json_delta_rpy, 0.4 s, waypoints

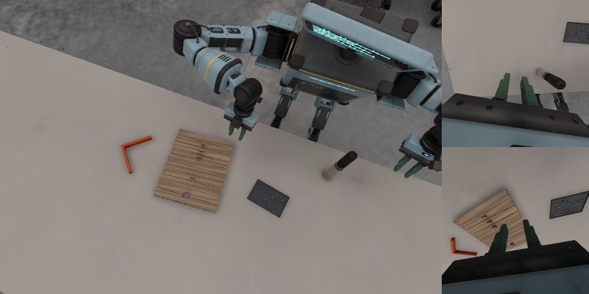R 433 -269 928, 24 -1 -97, 19 98 4, 33. L 433 270 1057, 24 2 -97, -32 -94 -9, 24. Base. Camera 913 -198 1811, -42 -11 -90, -34 94 5

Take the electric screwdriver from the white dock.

{"right": {"position": {"x": 1.4, "y": 48.7, "z": 11.7}, "rotation": {"roll": 1.8, "pitch": 5.6, "yaw": -1.1}, "grip": 0.34}, "left": {"position": {"x": 0.1, "y": 0.1, "z": -0.1}}}
